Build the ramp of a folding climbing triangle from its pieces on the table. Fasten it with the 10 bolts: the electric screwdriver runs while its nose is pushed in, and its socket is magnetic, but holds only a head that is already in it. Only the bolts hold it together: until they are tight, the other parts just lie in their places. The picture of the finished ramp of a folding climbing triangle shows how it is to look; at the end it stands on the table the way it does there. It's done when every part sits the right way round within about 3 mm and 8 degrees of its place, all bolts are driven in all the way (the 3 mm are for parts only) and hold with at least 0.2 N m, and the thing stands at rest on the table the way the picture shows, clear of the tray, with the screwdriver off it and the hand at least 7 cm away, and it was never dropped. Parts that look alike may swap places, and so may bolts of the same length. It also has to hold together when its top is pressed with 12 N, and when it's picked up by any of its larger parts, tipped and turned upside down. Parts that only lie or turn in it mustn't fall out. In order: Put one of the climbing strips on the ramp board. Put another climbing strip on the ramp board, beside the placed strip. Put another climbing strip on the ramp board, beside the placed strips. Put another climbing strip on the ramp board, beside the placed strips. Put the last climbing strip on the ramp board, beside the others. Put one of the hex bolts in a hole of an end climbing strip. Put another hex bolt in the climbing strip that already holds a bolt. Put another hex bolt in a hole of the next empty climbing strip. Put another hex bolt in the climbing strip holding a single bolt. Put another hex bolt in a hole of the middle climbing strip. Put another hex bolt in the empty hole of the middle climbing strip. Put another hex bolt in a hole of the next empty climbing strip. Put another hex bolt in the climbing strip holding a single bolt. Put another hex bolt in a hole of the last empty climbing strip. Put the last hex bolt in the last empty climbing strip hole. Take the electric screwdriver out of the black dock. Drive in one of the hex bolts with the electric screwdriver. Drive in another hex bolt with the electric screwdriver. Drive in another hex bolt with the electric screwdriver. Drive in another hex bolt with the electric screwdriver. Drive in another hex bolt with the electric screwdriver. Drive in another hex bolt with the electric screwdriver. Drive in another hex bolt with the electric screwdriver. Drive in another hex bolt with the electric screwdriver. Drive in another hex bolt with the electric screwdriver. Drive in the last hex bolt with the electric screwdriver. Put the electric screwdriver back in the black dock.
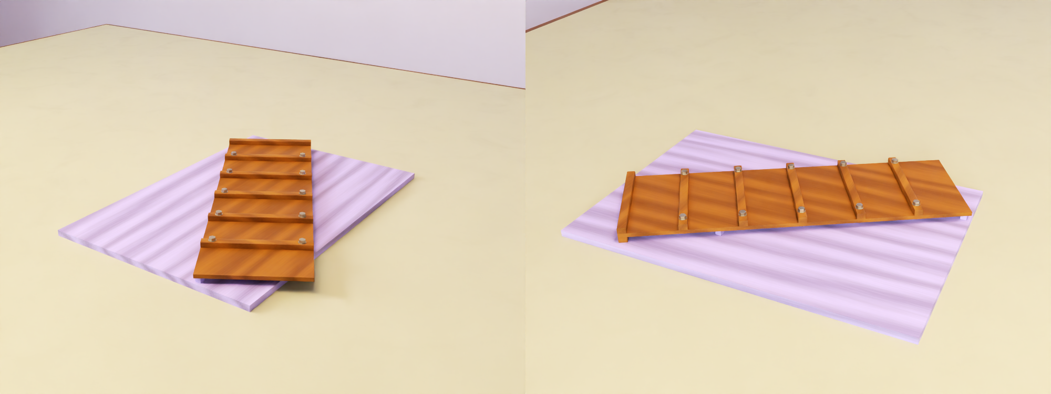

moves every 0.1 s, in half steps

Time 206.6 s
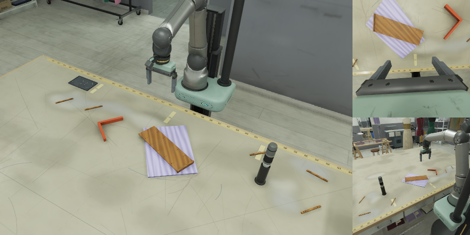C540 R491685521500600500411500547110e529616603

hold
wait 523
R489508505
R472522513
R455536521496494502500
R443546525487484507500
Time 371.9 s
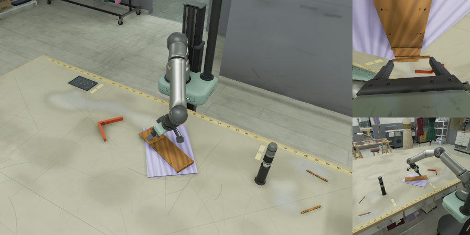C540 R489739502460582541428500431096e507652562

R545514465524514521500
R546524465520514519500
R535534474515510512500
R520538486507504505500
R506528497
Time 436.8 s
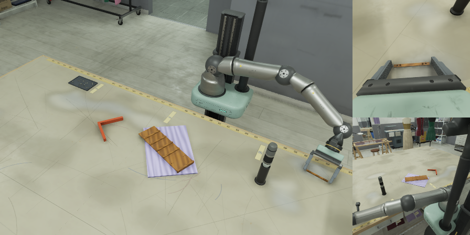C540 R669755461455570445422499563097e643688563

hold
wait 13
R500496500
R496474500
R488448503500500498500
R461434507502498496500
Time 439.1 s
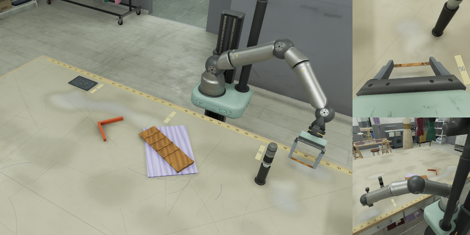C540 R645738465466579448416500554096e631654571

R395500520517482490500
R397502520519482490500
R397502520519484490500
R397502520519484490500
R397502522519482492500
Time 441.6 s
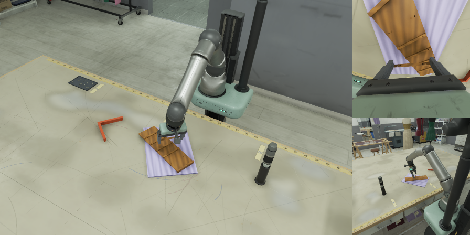C540 R501740495492595531404501471096e541641548

R395502520519482508500
R395502522519482508500
R394500525519482508500
R398500526519482510500
R398500524519482510500
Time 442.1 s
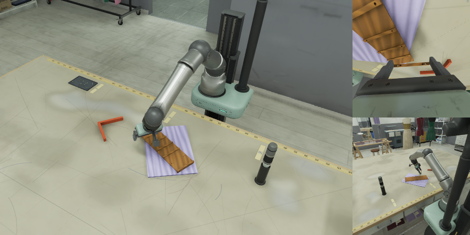C540 R472740501478586545411501455096e531652543

R399500522519482510500
R397502522517482512500
R397502522517482512500
R397504520517482512500
R397512520513484512500
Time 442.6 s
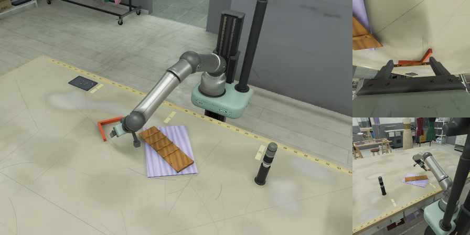C540 R443740507462575554419502441096e521664539

R401520520509488509500
R415536518
R438548513502496502500
R465548506
R488538501
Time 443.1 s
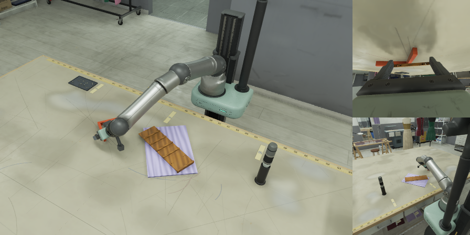C540 R424750511456571555423502436096e511679539

R498520500
hold
hold
hold
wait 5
R500502500500500500514
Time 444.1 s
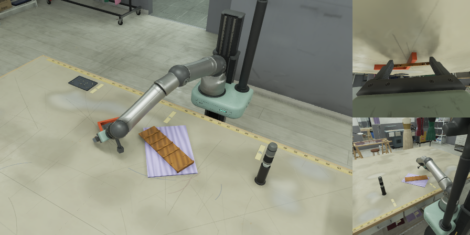C540 R423753511455571555423501436097e510680538

hold
hold
hold
R500500500496500498500
R498498502489500491500
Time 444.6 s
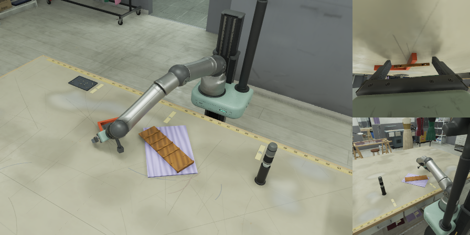C540 R423753511456572553423501436110e510680539

R496498503482500484500
R496500503476500481500
R498500504472500479500
R500500504473502477500
R500500504473502477500
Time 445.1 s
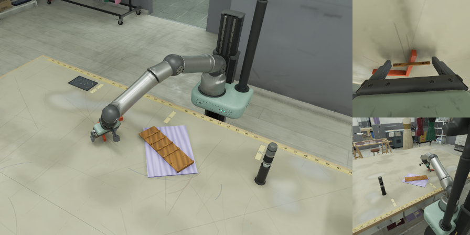C540 R423753512473590535423501436110e503672548

R500500502472500479500
R498500504472500479500
R498500502473500477500
R498500502473500477500
R498500502472500479500
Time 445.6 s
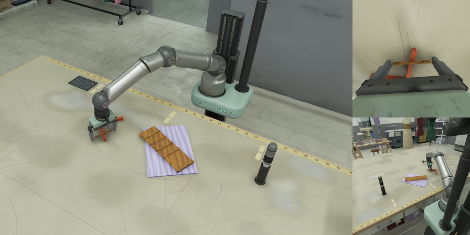C540 R422753512493599510423501436110e495668560

R498500502472500479500
R498500500473500477500
R500500500473500477500
R500502500473502477500
R498500502473502477500
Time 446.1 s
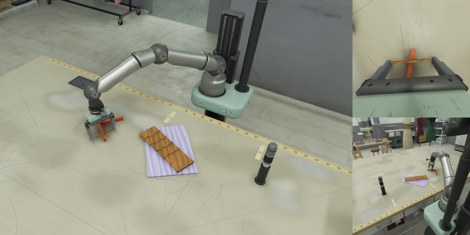C540 R422753513514598484423501436110e486672571

R498502502472500479500
R500500500472500479500
R500500500473500477500
R500500502473500477500
R500500502472500479500
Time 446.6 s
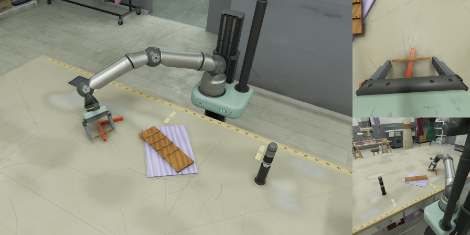C540 R422752513534585460423501436110e478681581

R500500500472500479500
R500500500474502479500
R500498502478502481500
R500498502487500490500
hold
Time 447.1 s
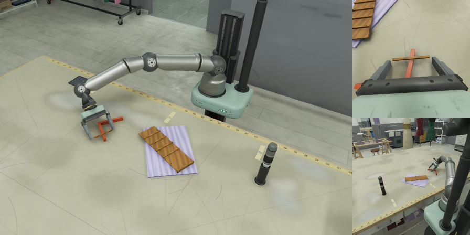C540 R421752513545571446423500437110e474692586

hold
hold
hold
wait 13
R500502498498500498500
hold
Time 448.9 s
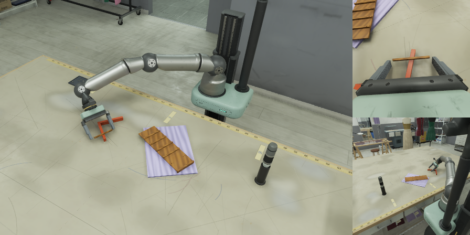C540 R422753513546570445423501437110e474692586

hold
hold
R500500500500500500478
hold
hold
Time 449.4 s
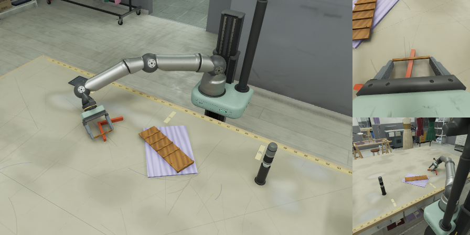C540 R422752513546570445423501437096e474693586

hold
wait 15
R506482499
R513460495502500502500
R532452488509500507500
R555460478518500514500
